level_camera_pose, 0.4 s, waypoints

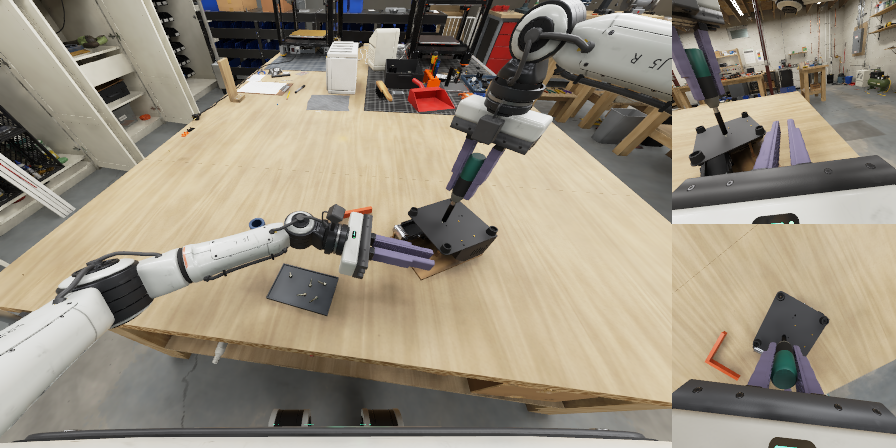R 270 308 380, -1 100 1, 67 1 -75, 30. L 179 381 248, 97 14 -18, -18 0 -98, 14. Base. Head 0 48. Camera 503, 0 74 67, 100 0 0
R567577345499600501567501425030 L545595312597514482482500402014 B500500500 E500500

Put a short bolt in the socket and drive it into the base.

R567577345499600500566501425000
